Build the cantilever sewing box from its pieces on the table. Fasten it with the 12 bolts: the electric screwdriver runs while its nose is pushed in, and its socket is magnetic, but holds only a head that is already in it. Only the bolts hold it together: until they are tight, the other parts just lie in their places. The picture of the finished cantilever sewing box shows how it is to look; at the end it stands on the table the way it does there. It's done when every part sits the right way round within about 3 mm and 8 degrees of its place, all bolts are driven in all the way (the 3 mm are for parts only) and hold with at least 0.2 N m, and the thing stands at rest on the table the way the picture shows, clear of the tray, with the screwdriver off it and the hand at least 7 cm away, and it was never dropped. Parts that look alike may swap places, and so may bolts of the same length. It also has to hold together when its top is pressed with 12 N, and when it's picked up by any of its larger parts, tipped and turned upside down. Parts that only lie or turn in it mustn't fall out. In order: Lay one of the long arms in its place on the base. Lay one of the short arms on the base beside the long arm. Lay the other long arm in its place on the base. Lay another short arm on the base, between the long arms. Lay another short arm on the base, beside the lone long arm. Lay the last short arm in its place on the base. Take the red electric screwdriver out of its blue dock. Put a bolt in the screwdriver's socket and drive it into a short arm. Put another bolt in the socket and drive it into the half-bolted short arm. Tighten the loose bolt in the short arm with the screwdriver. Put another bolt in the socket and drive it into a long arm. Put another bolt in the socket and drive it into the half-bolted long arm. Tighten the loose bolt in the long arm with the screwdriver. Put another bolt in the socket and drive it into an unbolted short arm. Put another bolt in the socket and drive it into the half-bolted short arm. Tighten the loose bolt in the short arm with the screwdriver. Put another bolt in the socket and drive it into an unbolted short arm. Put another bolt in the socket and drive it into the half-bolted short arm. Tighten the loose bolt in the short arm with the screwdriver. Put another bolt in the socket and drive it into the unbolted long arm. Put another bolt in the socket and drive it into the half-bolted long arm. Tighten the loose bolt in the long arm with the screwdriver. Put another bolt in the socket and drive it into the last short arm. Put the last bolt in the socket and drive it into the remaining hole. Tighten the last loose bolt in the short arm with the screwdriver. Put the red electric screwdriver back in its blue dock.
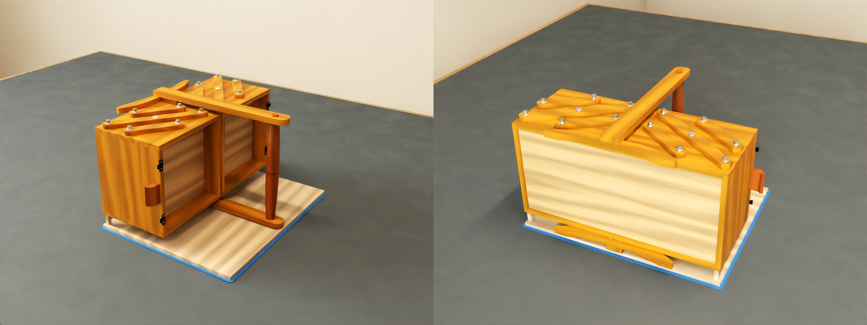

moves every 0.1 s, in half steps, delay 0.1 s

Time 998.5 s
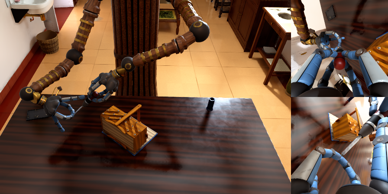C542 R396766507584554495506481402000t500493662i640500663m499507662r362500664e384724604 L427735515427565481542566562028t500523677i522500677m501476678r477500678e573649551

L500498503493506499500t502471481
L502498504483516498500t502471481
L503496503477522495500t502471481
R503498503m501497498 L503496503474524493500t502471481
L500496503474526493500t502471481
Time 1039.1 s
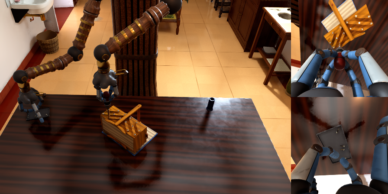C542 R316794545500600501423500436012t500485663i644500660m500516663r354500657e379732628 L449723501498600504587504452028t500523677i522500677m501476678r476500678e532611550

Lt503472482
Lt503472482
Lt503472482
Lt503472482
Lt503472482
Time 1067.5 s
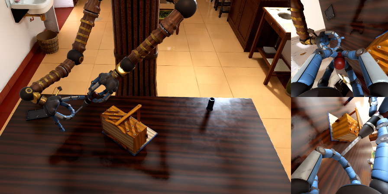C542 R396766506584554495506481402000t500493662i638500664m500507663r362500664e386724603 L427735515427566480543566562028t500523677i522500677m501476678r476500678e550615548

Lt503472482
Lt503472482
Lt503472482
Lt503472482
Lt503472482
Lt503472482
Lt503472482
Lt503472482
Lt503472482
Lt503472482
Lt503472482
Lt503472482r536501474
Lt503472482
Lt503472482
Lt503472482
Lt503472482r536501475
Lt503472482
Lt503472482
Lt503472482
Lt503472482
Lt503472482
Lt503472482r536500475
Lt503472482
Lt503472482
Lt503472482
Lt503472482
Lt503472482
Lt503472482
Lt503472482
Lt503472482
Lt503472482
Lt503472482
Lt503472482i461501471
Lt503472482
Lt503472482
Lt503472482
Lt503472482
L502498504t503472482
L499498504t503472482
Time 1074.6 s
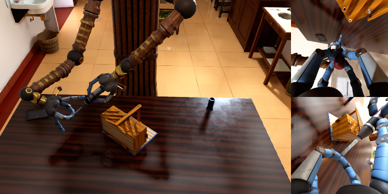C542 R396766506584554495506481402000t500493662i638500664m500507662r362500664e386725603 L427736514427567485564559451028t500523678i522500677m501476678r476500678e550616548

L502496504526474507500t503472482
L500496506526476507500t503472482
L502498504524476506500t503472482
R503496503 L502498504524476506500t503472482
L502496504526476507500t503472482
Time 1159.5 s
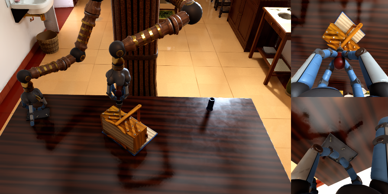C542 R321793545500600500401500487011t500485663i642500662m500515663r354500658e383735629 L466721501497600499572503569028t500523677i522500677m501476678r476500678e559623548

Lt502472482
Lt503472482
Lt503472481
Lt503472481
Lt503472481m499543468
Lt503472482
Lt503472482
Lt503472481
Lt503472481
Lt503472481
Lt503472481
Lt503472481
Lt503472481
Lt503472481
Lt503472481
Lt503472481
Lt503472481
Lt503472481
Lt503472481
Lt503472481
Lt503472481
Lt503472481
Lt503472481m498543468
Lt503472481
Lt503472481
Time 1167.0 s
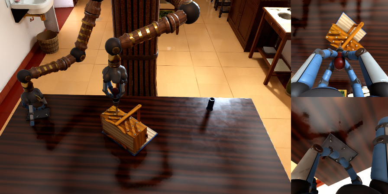C542 R321793545500600500401500487011t500485663i642500662m500515663r354500658e383735629 L460716501497600499576503564028t500523677i522500677m501476678r476500678e555622548

L458490504497514500500t503472481e452504499
Re496498496 L466492504499510501500t503472481
L476494505499508501500t503472481
L486500503t503472481
L497508503500502500500t503472481
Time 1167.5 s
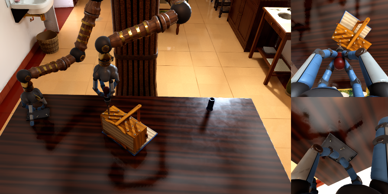C542 R321793545500600500401500487011t500485663i642500662m500515663r354500658e383735629 L450716502497600498583504556028t500523677i522500677m501476678r476500678e545622547

Lt503472481
Lt503472481
L502496504t503472481
Lt503472481
Lt503472481
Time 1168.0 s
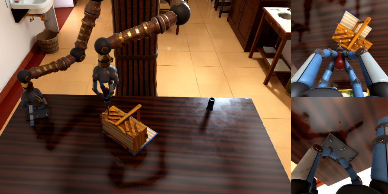C542 R321793545500600500401500487011t500485663i642500662m500515663r354500658e383735629 L449717502497600499583503555028t500523677i522500677m501476678r476500678e544623547

Lt503472481
Lt503472481
Lt503472481
Lt503472481
Lt503472481
Lt503472481
Lt503472481
Lt503472481
Lt503472481
Lt503472481
Lt503472481
Lt503472481i463502474
Lt503472481
Lt503472481
Lt503472481i463501474
Lt503472481r536499475
Lt503472481
Lt503472481
Lt503472481
Lt503472481
Lt503472481
Lt503472481
Lt503472481
Lt503472481
Lt503472481
Lt503472481
Lt503472481
Lt503472481
Lt503472481
Lt503472481
Lt503472481
Lt503472481
Lt503472481
Lt503472481
Lt503472481
Lt503472481
Lt503472481
Lt503472481
Lt503472481
Lt503472481
Lt503472481
Lt503472481
Lt503472481
Lt503472481
Lt503472481
Lt503472481
Lt503472481
Lt503472481
Lt503472481
Lt503472481
Lt503472481
Lt503472481
Lt503472481
Lt503472481
Lt503472481
Lt503472481
Lt503472481
Lt503472482
Lt503472482
L503502506t503472481
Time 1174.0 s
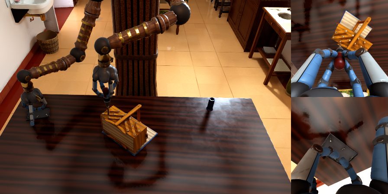C542 R321793545500600500401500487011t500485663i642500662m500515663r354500658e383735629 L449717502497600499583504555028t500523677i522500677m501476678r476500678e544623547

L505508507t503472481
L505512507t503472481m498543468
L503512506t503472482
L503512506t503472481r536500475
L502510504t503472481i463501475
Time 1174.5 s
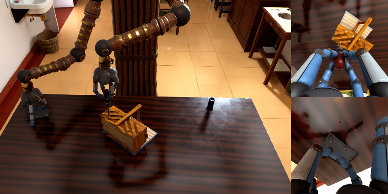C542 R321793545500600500401500487011t500485663i642500662m500515663r354500658e383735629 L449720503497600499583503555028t500523677i522500677m500476678r476500678e544625547

L503504503t503472481
Lt503471481
Lt503471481r537499475
Lt503471481
Lt503472481m499543468
Lt503472481
Lt503471481
Lt503471481
Lt503471481
Lt503472481
Lt503472481
Lt503471481r537498475
Lt503471481
Lt503471481
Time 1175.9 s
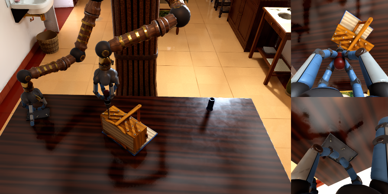C542 R321793545500600500401500487011t500485663i642500662m500515663r354500658e383735629 L449722503497600499583504555028t500523677i522499677m500476678r476500678e544626547

Lt503472481
Lt503472481m499543468
Lt503472481
Lt503472481
Lt503472481
Lt503472481
Lt503472481
Lt503472481
Lt502472481
Lt502472481
Lt502472481
Lt502472481
Lt502472481
Lt502472481
Lt502472481
Lt502472481
Lt502472481
Lt502472481
Lt502472481
Lt502472481
Lt502472481m500543468
Lt502472481
L503498503t502472481i463502475
L501500501t502472481m499543468
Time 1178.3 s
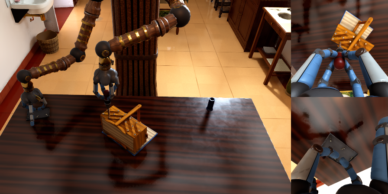C542 R321793545500600500401500487011t500485663i642500662m500515663r354500658e383735629 L449722503497600499583504555028t500523677i522500677m501476678r476500678e544626547

L501502501t502471481
Lt502471481
L502500504t502472481
L502502504t503472481
Lt503472481
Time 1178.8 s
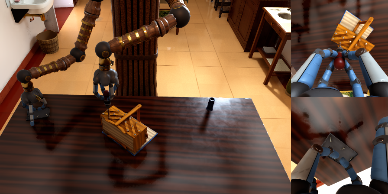C542 R321793545500600500401500487011t500485663i642500662m500515663r354500658e383735629 L449722503497600499583504555028t500523677i522500677m501476678r476499678e544627547

L503504503t503472481i463501474
Lt503472481
L503504503t503472481
Lt503472481r536499475
L503504503t503472482i463501475
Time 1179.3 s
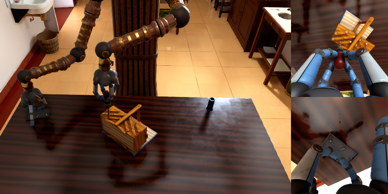C542 R321793545500600500401500487011t500485663i642500662m500515663r354500658e383735629 L449723503497600499583504555028t500523677i522500677m501476678r476499678e544627547

Lt503472482
Lt503472481m498543468
L503504503t503472481
L503504503t503472482
Lt503472482
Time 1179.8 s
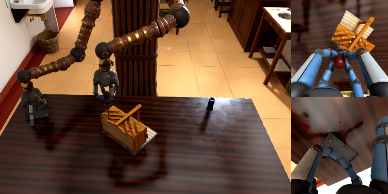C542 R321794545500600500401500487011t500485663i642500662m500515663r354500658e383735629 L449723502497600499583504555028t500523677i522500677m501476678r476500678e544628547

Lt503472482
L503502503t503472482
Lt503472481
L503504503t503472481
Lt503472482
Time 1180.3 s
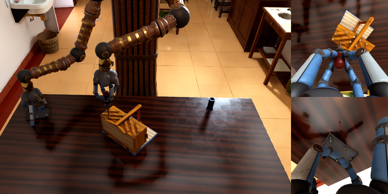C542 R321793545500600500401500487011t500485663i642500662m500515663r354500658e383735629 L449723503497600499583504555028t500523677i522500677m501476678r476500678e544628547

Lt503472482
Lt503472482r537500475
Lt503472482
Lt503472481
L503504503t503472481
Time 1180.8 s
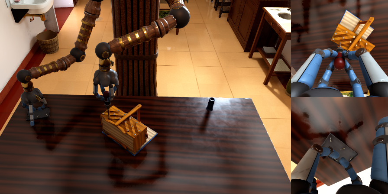C542 R321793545500600500401500487011t500485663i642500662m500515663r354500658e383735629 L449723503497600499583504555028t500523677i522500677m500476678r476500678e544628547

Lt503472482
Lt503472482
Lt503472482r537499475
Lt503472482
L503504503t503472482
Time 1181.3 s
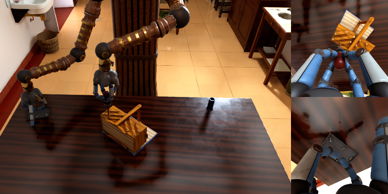C542 R321793545500600500401500487011t500485663i642500662m500515663r354500658e383735629 L449724503497600499583504555028t500523677i522500677m500476678r476500678e544628547

Lt503472482m499543468
Lt503472482
L503504503t503472482
Lt503472482
Lt503472482
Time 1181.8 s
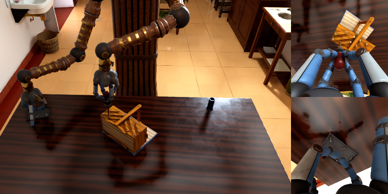C542 R321793545500600500401500487011t500485663i642500662m500515663r354500658e383735629 L449724503497600499583504555028t500523677i522500677m500476678r476500678e544628547

L503504503t503472481
Lt503472481
Lt503472482
Lt503472482
Lt503472482
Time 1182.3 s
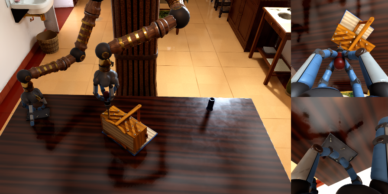C542 R321793545500600500401500487011t500485663i642500662m500515663r354500658e383735629 L449724503497600499583504555028t500523677i522500677m500476678r476500678e544628547

L503504503t502472482
Lt502472481
Lt502472482i464503475m502543468r537496475
Lt502472482i467508476m508543468r539491474
Lt502472482i469511477m511543468r540489474
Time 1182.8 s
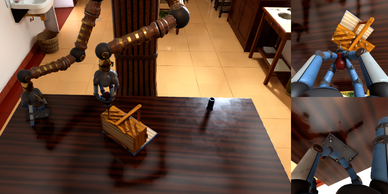C542 R321793545500600500401500487011t500485663i642500662m500515663r354500658e383735629 L449724503497600498583503556027t500523677i518495676m492476678r473505678e544628547

Lt502472482i467508476r540492474
Lt502472482i466505477
Lt502472481r537497475
Lt502472481i464502476m499543468
Lt502472482
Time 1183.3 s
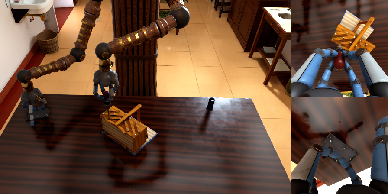C542 R321793545500600500401500487011t500485663i642500662m500515663r354500658e383735629 L449724503497600499583504555028t500523677i523501678m503476678r477498677e544628547

Lt502472482
Lt502472482m498543468
Lt502472482r536499476
Lt502472482i464501476
L503498503t502472481
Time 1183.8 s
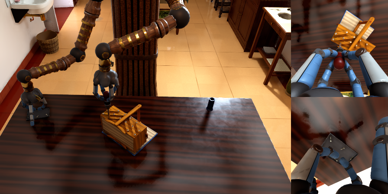C542 R321793545500600500401500487011t500485663i642500662m500515663r354500658e383735629 L449724503496600499583504555028t500523677i523501678m502476678r477499677e544628547

L503494503t502472481i464501475r536499475
L503492503t502472481i463501474
L503490503t502472482
L503486503t502472482
L503482503t502472482m498543468
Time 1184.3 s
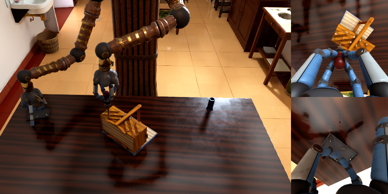C542 R321794545500600500401500487011t500485663i642500662m500515663r354500658e383735629 L449723503497600499583503555028t500523677i522500677m502476678r476499678e544628547

L503482503t502472481
L501486501t502472481
L501490501t502472481
Lt502472481
Lt502472481r536499475
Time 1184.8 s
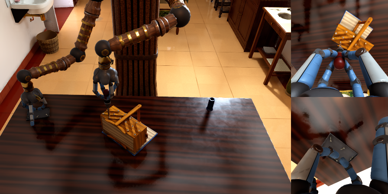C542 R321793545500600500401500487011t500485663i642500662m500515663r354500658e383735629 L449720502497600499583503555028t500523677i522500677m501476678r476499678e544627547

Lt502472481
Lt502472481
Lt502472481
Lt502472481i463501474
Lt502472481
Lt502472482
Lt502472482
Lt502472482
Lt503472482
Lt503472482
Lt503472482
Lt503472482
Lt503471482
Lt503471482
Lt503471482m498543468
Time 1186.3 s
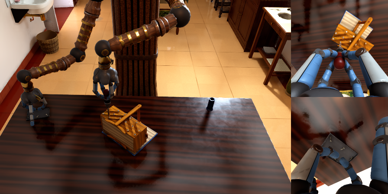C542 R321793545500600500401500487011t500485663i642500662m500515663r354500658e383735629 L449721503497600499583503555028t500523678i522500677m501476678r476500678e544626547

Lt503471481
Lt503471481
Lt503471481
Lt503471481
Lt503471481
Lt503471481r536499476
Lt503471481
Lt503471481
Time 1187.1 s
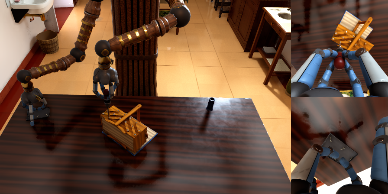C542 R321793545500600500401500487011t500485663i642500662m500515663r354500658e383735629 L449721503497600499583503555028t500523678i522500677m501476678r476500678e544626547

Lt503471481
Lt503471481i463501474
Lt503471481
Lt503471481
Lt503471481
Lt503471481
Lt503471481
Lt503471481
Lt503471481
Lt503471481
Lt503471481
Lt503471481
Lt503471481
Lt503471481
Lt503471481
Lt503471481
Lt503471481
Lt503471481
Lt502471481
Lt502471481
Lt502471481
Lt502471481
Lt502471481
Lt502471481
Lt502471481
Lt502471481
Lt502471480r536498475
Lt502471481
Lt502471481
Lt502471481i463502474
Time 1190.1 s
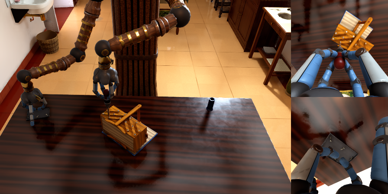C542 R321793545500600500401500487011t500485663i642500662m500515663r354500658e383735629 L449721503497600499583503555028t500523678i522500677m500476678r476500678e544626547

Lt502471481
Lt502471481
Lt502471481
Lt502471481
Lt502471481m499542469
Lt502471481
Lt502471481
Lt502471481
Lt502471481
Lt502471481
Lt502471481
Lt502471481
Lt502471481
Lt502471481
Lt502471481
Lt502471481
Lt502471481
Lt502471481
Lt502471481
Lt502471481
Lt502471481
Lt502471481
Lt502471481
Lt502471481
Lt502471481
Lt502471481
Lt502471481
Lt502471481
Lt502471481
Lt502471481
Lt502471481
Lt502471481
Lt502471481
Lt502471481
Lt502471481
Lt502471481
Lt502471481
Lt502471481
Lt502471481
Lt502471481
Lt502471481
Lt502471481
Lt502471480r536498475
R501502501 Lt502471480m500542469
R499514499 Lt502471480
R497526497500498500500 Lt502471481
R498532496 Lt502471481
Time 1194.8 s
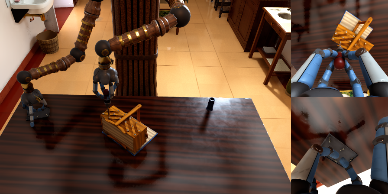C542 R321796545500600500401500486011t500485663i642500662m500515663r354500658e383735629 L449720503497600499583504555028t500523677i522500677m501476678r476499678e544626547

R497534494 Lt502471481m499542469
R498530496 Lt502471481
R501524499 Lt502471481
R503516500 Lt502471481
R503510503 Lt502471480
